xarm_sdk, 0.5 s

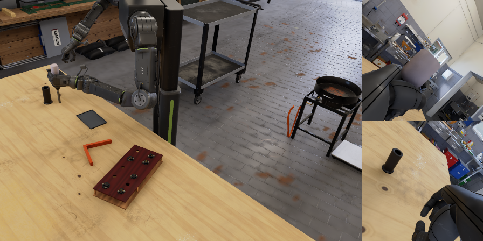R 401 -293 901, 0 0 -100, 97 26 0, 2, tips 14 29 90, 15 50 92, 5 37 62, -8 34 55, -18 33 50. L 495 67 1029, 55 -83 7, -82 -55 -13, 0, tips 30 -55 85, 17 -31 59, 4 -29 58, -7 -26 55, -18 -25 53. Base. Camera 393 1595 1787, -29 -77 -57, -95 31 8
right.set_servo_cartesian([401.2, -293.1, 901.0, -180.0, -0.1, 104.8])
right.set_gripper_position(25)
right.move_thumb(14.4, 28.5, 90.2)
right.move_index(15.3, 50.3, 91.8)
right.move_middle(5.5, 36.7, 62.4)
right.move_ring(-8.4, 34.2, 55.1)
right.move_little(-18.2, 33.2, 50.4)
left.set_servo_cartesian([494.6, 66.7, 1029.1, -61.2, -81.5, -175.2])
left.set_gripper_position(0)
left.move_thumb(29.5, -55.0, 85.3)
left.move_index(16.6, -30.7, 58.5)
left.move_middle(4.4, -29.3, 58.4)
left.move_ring(-7.4, -25.6, 55.3)
left.move_little(-17.9, -24.9, 53.1)
base.move(0.0, 0.0, 0.0)

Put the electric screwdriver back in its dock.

right.set_servo_cartesian([401.1, -293.2, 901.1, -180.0, -0.1, 104.8])
right.move_thumb(15.2, 28.8, 90.2)
right.move_index(15.3, 49.9, 91.7)
right.move_middle(4.7, 36.8, 62.1)
right.move_ring(-8.4, 34.2, 54.9)
right.move_little(-18.1, 33.2, 50.5)
left.set_servo_cartesian([500.4, 39.1, 1030.7, -49.8, -80.2, -190.5])
left.move_thumb(28.0, -58.0, 83.5)
left.move_index(18.3, -38.8, 45.5)
left.move_middle(4.4, -37.4, 47.4)
left.move_ring(-7.8, -34.5, 42.2)
left.move_little(-18.0, -33.7, 39.9)
